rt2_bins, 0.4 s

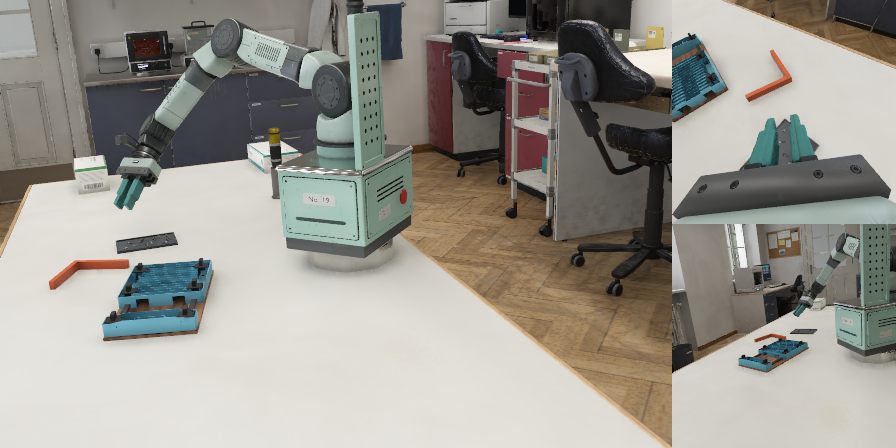R 567 116 874, -7 75 -66, 100 9 0, 20. Camera -783 1411 1347, 48 -83 -30, -87 -48 -6

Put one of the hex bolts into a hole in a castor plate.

0 123 135 113 155 131 78 202
